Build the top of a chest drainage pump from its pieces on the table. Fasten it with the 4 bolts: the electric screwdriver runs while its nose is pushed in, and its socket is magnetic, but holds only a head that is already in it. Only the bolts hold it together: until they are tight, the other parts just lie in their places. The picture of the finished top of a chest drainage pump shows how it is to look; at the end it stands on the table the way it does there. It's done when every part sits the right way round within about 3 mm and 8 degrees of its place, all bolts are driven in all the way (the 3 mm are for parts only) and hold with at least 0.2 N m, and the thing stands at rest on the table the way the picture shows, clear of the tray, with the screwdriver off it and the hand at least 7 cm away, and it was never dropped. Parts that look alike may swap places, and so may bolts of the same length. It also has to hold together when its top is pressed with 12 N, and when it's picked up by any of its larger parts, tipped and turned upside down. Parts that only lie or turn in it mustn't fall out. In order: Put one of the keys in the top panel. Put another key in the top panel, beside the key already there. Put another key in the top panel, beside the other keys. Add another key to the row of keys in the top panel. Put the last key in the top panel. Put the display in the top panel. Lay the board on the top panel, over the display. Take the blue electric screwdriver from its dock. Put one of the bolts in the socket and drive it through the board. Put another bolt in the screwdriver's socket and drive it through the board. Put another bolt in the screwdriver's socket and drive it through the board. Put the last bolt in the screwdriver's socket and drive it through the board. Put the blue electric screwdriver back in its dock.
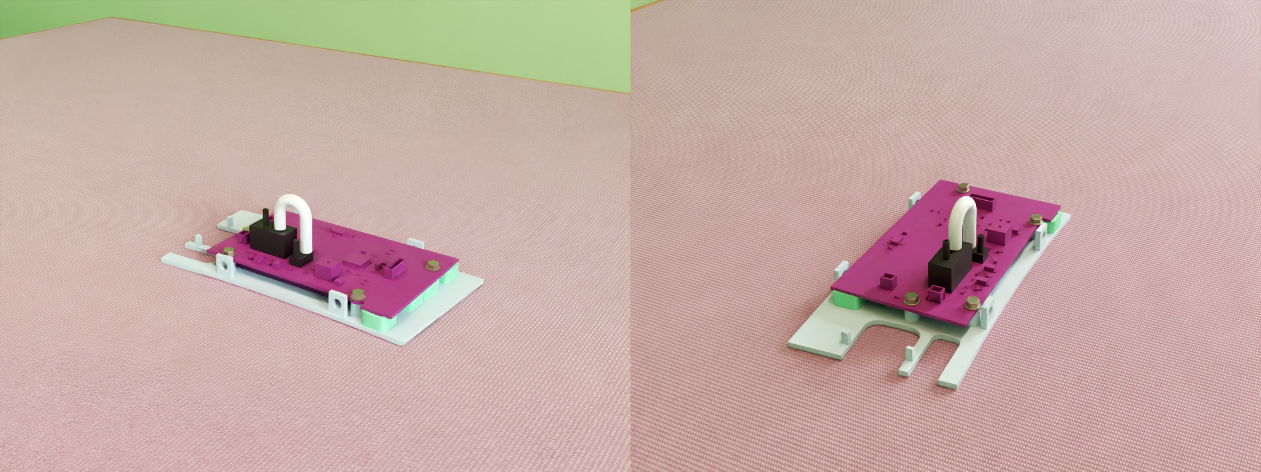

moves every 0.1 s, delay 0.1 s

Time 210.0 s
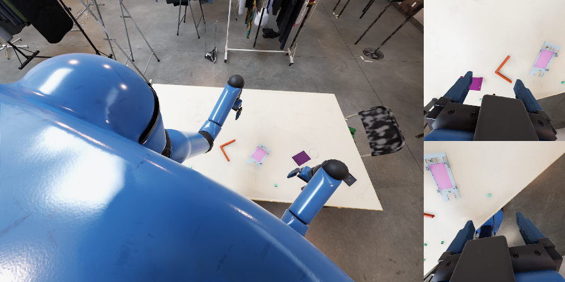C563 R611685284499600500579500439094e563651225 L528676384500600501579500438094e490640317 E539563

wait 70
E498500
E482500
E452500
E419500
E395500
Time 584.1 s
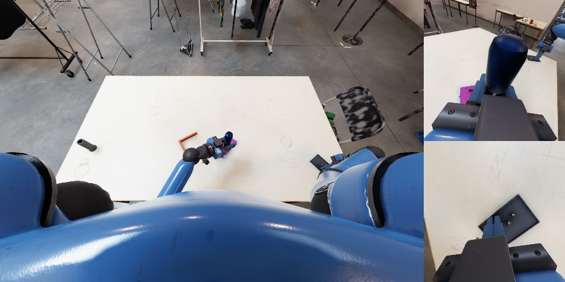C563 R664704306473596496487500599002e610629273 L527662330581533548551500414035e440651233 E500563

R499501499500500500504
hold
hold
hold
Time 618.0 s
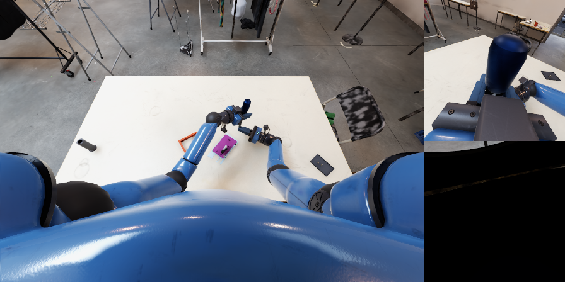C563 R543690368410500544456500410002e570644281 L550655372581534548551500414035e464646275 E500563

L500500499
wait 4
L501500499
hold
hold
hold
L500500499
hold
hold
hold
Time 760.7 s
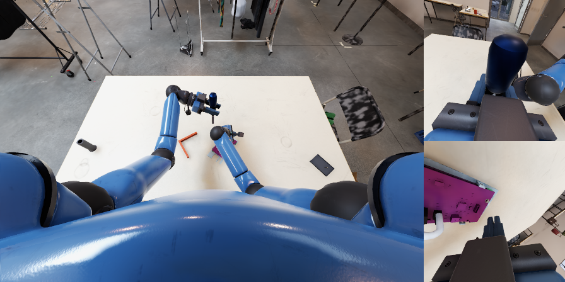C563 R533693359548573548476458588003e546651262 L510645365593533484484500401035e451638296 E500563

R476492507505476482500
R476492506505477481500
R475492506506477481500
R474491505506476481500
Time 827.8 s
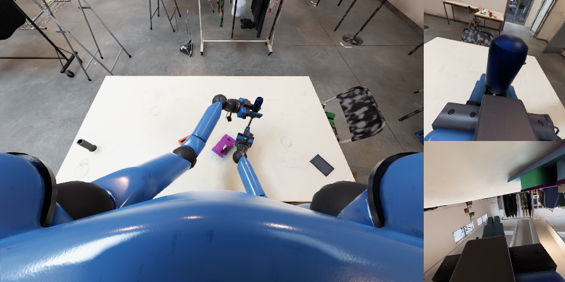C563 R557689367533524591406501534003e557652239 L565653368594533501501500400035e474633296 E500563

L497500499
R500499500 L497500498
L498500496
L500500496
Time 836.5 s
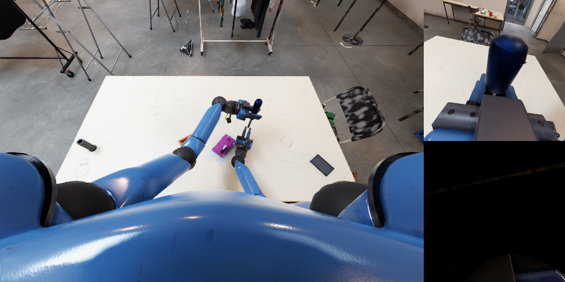C563 R557689366534500594406500534016e557652242 L565654367594533501501500400035e473634295 E500563

R503499484501503504500 L486478488500497500500
R513500484501506511500 L477477481500495500500
R523501488502510517500 L470478476500494500500
R530502491502513521500 L467484473500493500500
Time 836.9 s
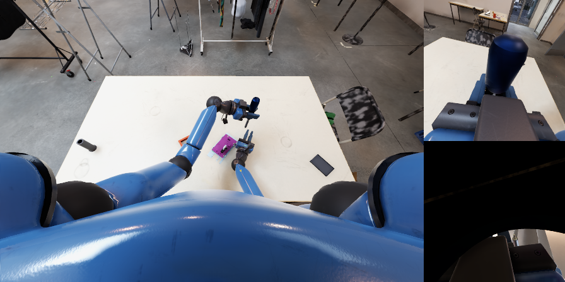C563 R564690359544506589413481545016e558652238 L553643358594534510510500401035e466642284 E500563

R533502494503515524495 L466490472500493500500
R531502496503517526500 L464499471500493499500
R527502496503517526500 L463507472500493499500
R524502495503517525500 L463514473500493500500
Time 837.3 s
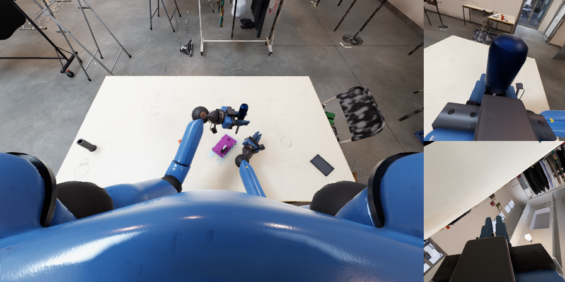C563 R576691358558521579436452560011e557652238 L539643347592533519521500402035e456650266 E500563

R521502494502517525500 L465519473500493500500
R517503495502517525500 L467525475500493499500
R515504496503518525500 L471529478500494500500
R512504496502518525503 L477530483500495500500
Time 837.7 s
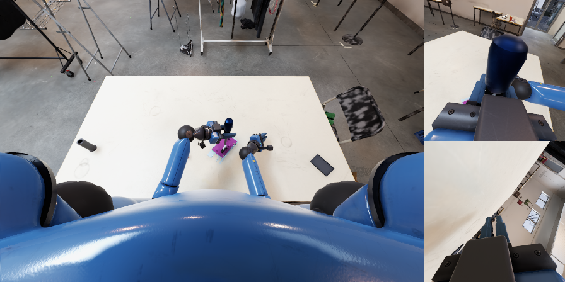C563 R585693356565542563477432569011e556652241 L524654336590533529531500405035e448653245 E500563

R509503496502518525500 L483528487500496500500
R506503495501518525500 L490524492500497500500
R503503496501517525500 L495519496
R499504496501517525503 L498513498
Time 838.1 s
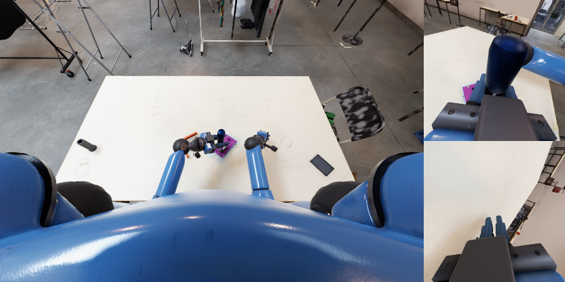C563 R587694354559566547523430568014e556653246 L519665332589533533535500406035e445652236 E500563

R495503496500518525496 L499507499
R491502495499518525500
R488502495499518525500
R485502495499517525505
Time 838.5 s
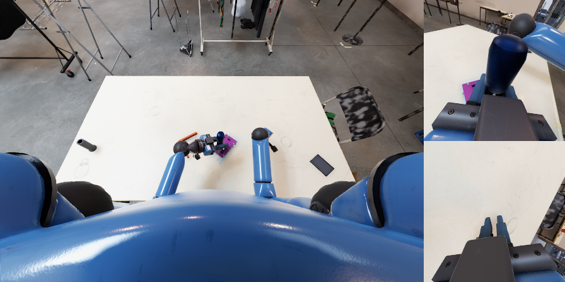C563 R583695352540585533565448556009e556652253 L519667332589533533535500406035e445652236 E500563

R481502496498517526514
R476502496497516526500
R472501496496516526500
R469500496496515526500
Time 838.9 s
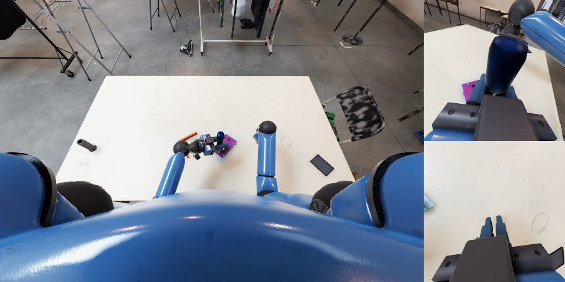C563 R573696350511597522591482537024e557652258 L519667332589533533535500406035e445652236 E500563

R465500496496515527495
R461500496495514527500
R458499497494513527495
R453498498493512528500
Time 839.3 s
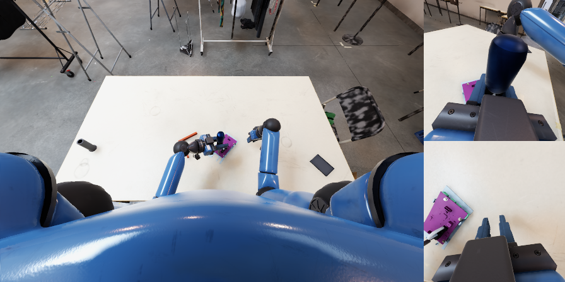C563 R556696349475595516596523515023e558651261 L519667332589533533535500406035e445652236 E500563

R450497498493510528504
R446497498494509527504
R444498498494508526504
R447499497495505523507
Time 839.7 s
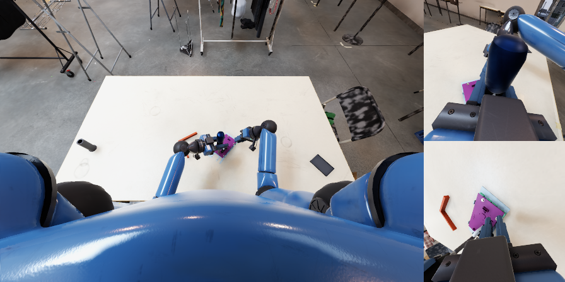C563 R532694348440579512580560498011e557651261 L519667332589533533535500406035e445652236 E500563

R453500497496504519500
R466504498497503513500
R479508499498501508500
R490508500499501504500
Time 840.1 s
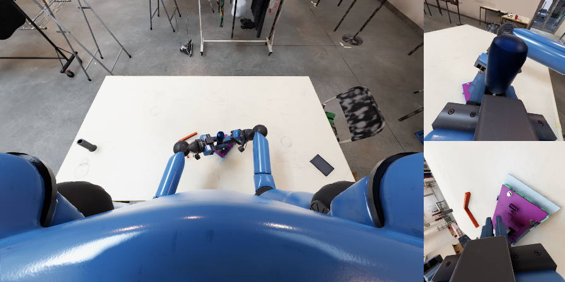C563 R517696347426566511565575491009e556651261 L519667332589533533535500406035e445652236 E500563

R497506500
R499503499
hold
hold
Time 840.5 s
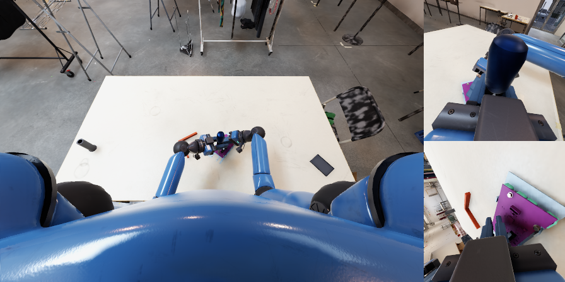C563 R516697347425565511564576490009e556651260 L519667332589533533535500406035e445652236 E500563

hold
hold
hold
hold
hold
R500500500
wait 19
R500500500
R500503500 L500501500
R500505500 L500502500
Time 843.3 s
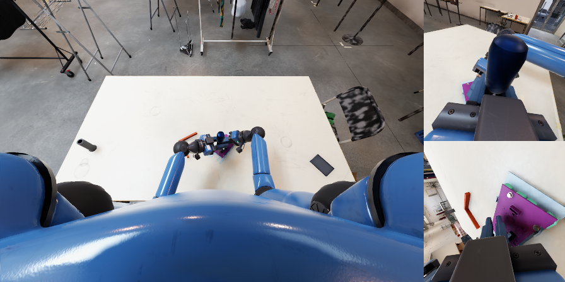C563 R516698347425565511564576490009e556651261 L519667332589533533535500406035e445652236 E500563

R500505500 L500502500
R499504500 L500502500
R499504500 L500501500
L500501501
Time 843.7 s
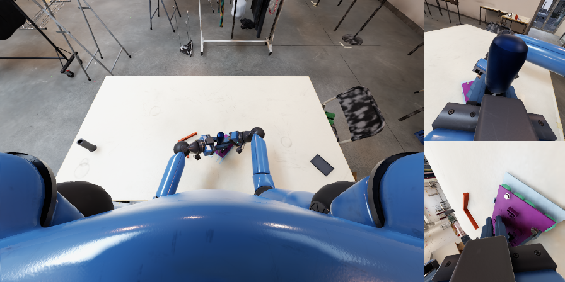C563 R516699347425565511564576490009e556651261 L519668332589533533535500406035e445652236 E500563

R499504500 L500501502
L500501502
L499501501
L498500499
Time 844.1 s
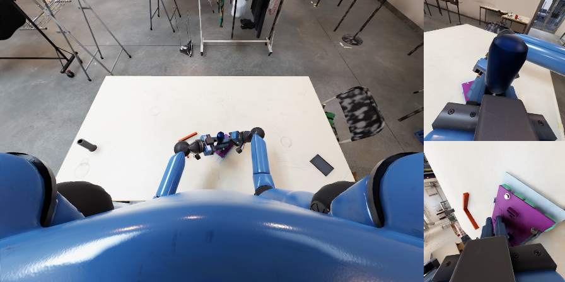C563 R516699347425565511564576490009e556651262 L519669333589533533535500406035e445652237 E500563

L499501498
hold
L501501499
L502501500
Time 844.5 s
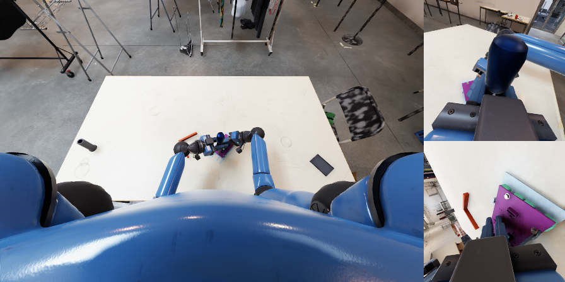C563 R516699347425565511564576491009e556651262 L519669332588533533535500406035e445652236 E500563

L502501502
hold
L499501502
hold
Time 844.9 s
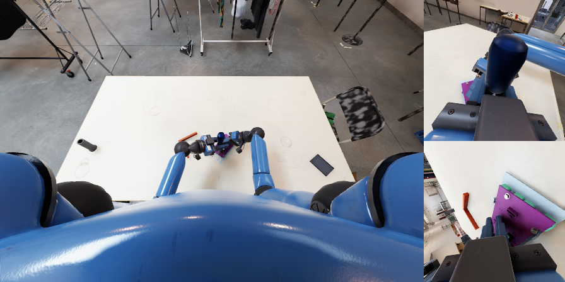C563 R516699347425565511564576491009e556651262 L519669332588533533535500406035e445652237 E500563

L499501501
hold
L499502500
hold
L499502501
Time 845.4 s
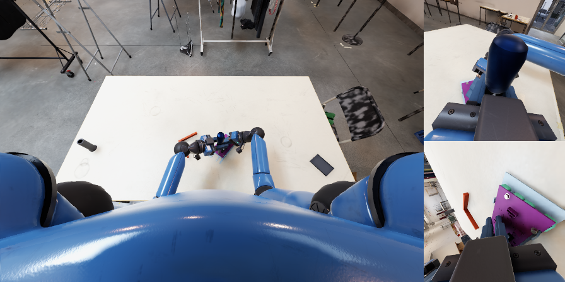C563 R516699347425565511564576491009e556651262 L519669332589532533535500406035e445652236 E500563

hold
hold
hold
hold
hold
hold
hold
hold
hold
hold
hold
hold
R499504500
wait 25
L500500501
L500499501
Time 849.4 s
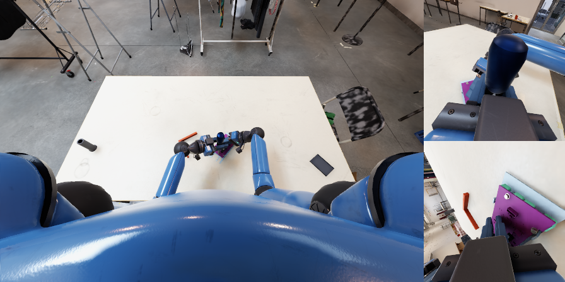C563 R516699347425565511564576491008e556651262 L519669332589533533535500406035e445652237 E500563

L499497500
L499496500
L499495501
hold
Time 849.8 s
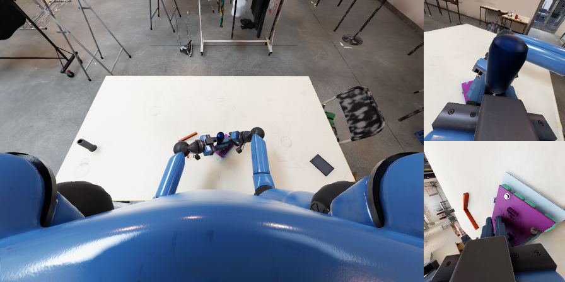C563 R516699347425565511564576491009e556651261 L519668332589533533535500406035e445652236 E500563

hold
hold
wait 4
L500500500
hold
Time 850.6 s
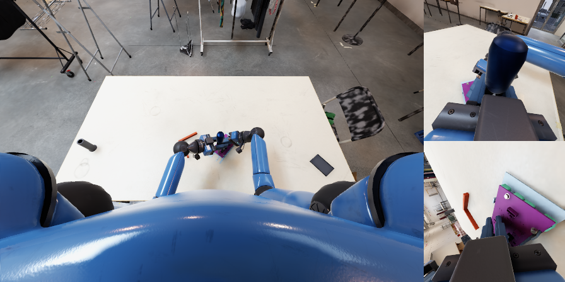C563 R516699347425565511564576491008e556651261 L519668332589533533535500406035e445652236 E500563

hold
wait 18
L500501501
L500502501
L500502501
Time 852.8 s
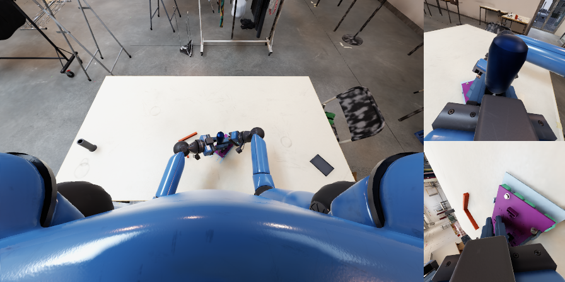C563 R516699347425565511564576491008e556651261 L519668332589533533535500406035e445652236 E500563

L500502501
L501501502
L500500502
L499500501
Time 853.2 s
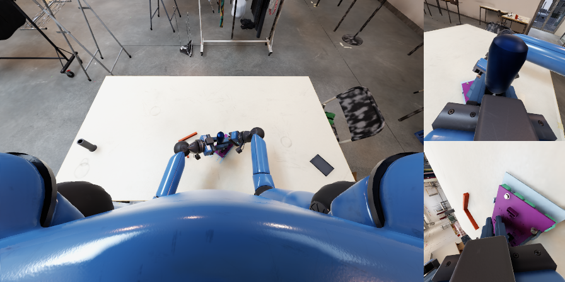C563 R516699347425565511564576491008e556651262 L519669333589533533535500406035e445652237 E500563

L498500499
L499501498
hold
L502500499
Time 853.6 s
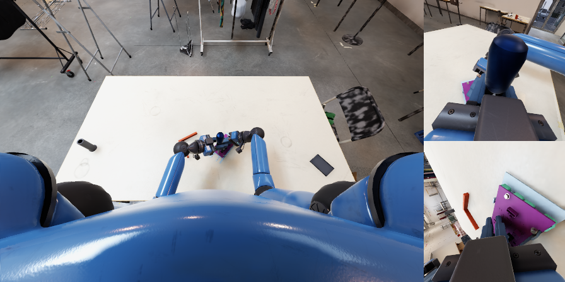C563 R516699347425565511564576491008e556651261 L519669332588533533535500406035e445652236 E500563

L503499499
L502499500
L501499502
L500499502
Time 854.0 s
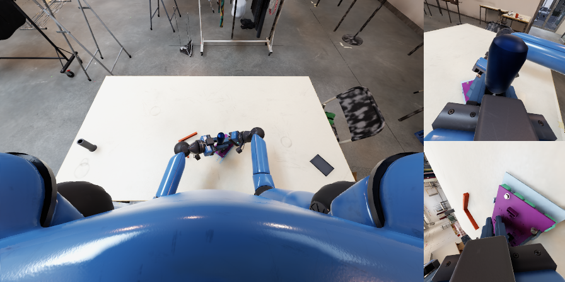C563 R516699347425565511564576491008e556651261 L519669332588534533535501406035e445652237 E500563

L499499502
L499499501
L499499499
hold
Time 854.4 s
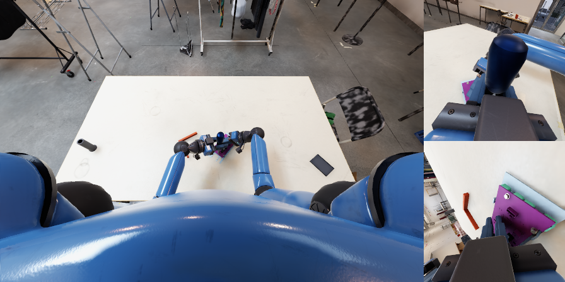C563 R516699347425565511564576491008e556651261 L519669332588533533535500406035e445652236 E500563

L501500499
hold
L501500501
L501501501
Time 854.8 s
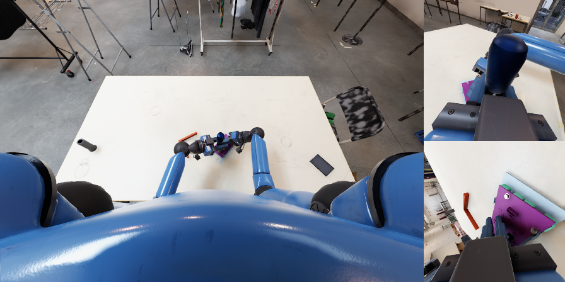C563 R516699347425565511564576491008e556651261 L519669332588533533535500406035e445652236 E500563

hold
L500500500
hold
hold
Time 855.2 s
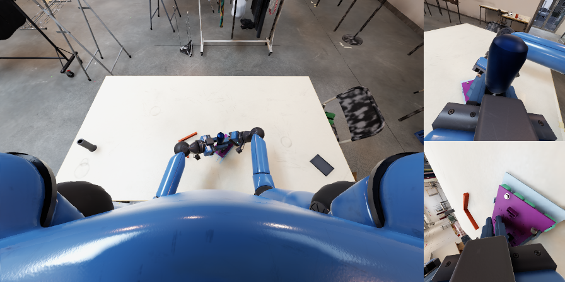C563 R516699347425565511564576491008e556651261 L519670332588533533535500406035e445652236 E500563

hold
hold
hold
hold
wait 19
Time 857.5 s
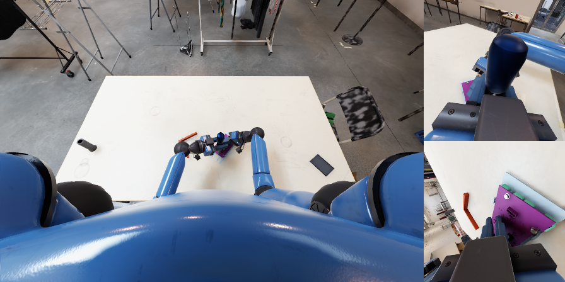C563 R516699347425565511564576491008e556651261 L519670332588533533535500406035e445652236 E500563

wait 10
L500500500
L500501500
L500503500
L500503500
L500503500
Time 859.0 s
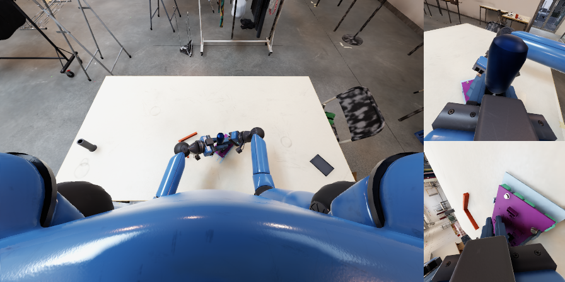C563 R516699347425565511564576491009e556651261 L519670332588533533535501406035e445652236 E500563

L500504500
L500504500
L500504500
L500504500
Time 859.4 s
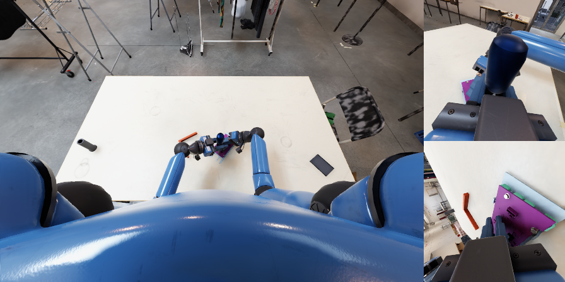C563 R516699348425565512564576491008e556651262 L519671332588533533535500406035e445652236 E500563

hold
hold
hold
L501504500
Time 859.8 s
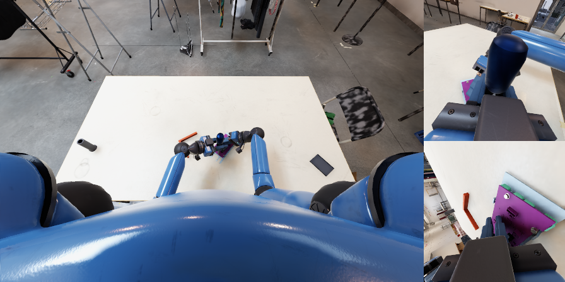C563 R516699348425565512564576491008e556651262 L519671332588533533535501406035e445652236 E500563

L501504501
L500504501
hold
hold
